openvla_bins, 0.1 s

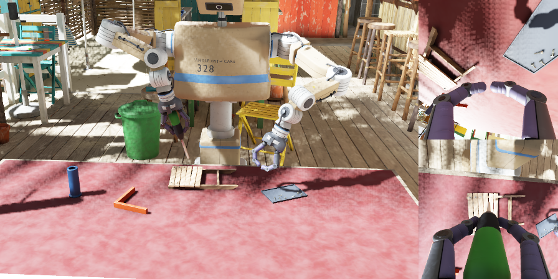R -120 -36 1751, 25 81 54, 97 -19 -16, 28, tips 0 -22 146, 0 22 147. L 190 107 1689, -44 85 27, 71 52 -48, 5, tips 0 11 130, 0 -10 130. Base. Camera 828, 0 -93 -37

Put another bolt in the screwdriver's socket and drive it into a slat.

140 123 120 119 128 129 26 128 128 128 128 128 128 137 133 125 115 165 127 10 128 128 128 128 128 128 128 128 128
